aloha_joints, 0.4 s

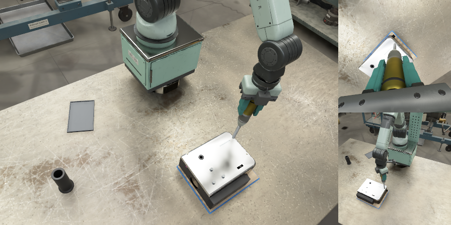R joints -11 28 -8 110 6 42 36, 444 11 245, -1 0 -100, 59 81 0, 34. Camera 662 -489 829, -46 40 -80, 57 82 8
[-0.194, 0.491, -0.133, 1.928, 0.103, 0.737, 0.632, 0.36]

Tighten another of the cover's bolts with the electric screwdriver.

[-0.195, 0.499, -0.133, 1.932, 0.103, 0.725, 0.632, 0.25]
